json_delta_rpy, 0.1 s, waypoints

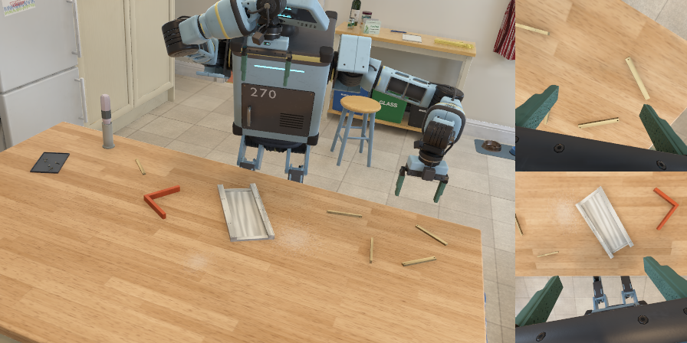R 432 -19 1221, 0 0 -100, 0 -100 0, 110. L 426 486 911, -1 -5 -100, -3 100 -5, 110. Base. Camera 1777 118 1665, -87 -9 -48, -14 99 8

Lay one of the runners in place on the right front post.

{"right": {"position": {"x": -0.4, "y": 0.3, "z": 0.3}, "rotation": {"roll": -0.1, "pitch": 0.0, "yaw": 0.0}}, "left": {"position": {"x": 27.3, "y": -36.4, "z": -19.2}, "rotation": {"roll": 2.9, "pitch": -0.5, "yaw": -7.0}}, "base": {"forward": -0.1, "left": 0.0, "turn_left": 0.0}}
